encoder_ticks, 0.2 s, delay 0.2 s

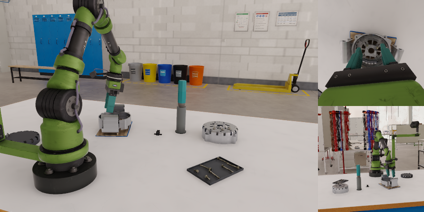R joints 1 27 10 102 -11 67 38, 392 87 96, -12 16 -98, 80 61 0, 54. Camera -504 -452 383, 91 31 -26, 33 -94 1
2061,2352,2163,3211,1919,2815,2485,54

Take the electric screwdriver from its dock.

2102,2290,2134,3216,1860,2855,2409,54
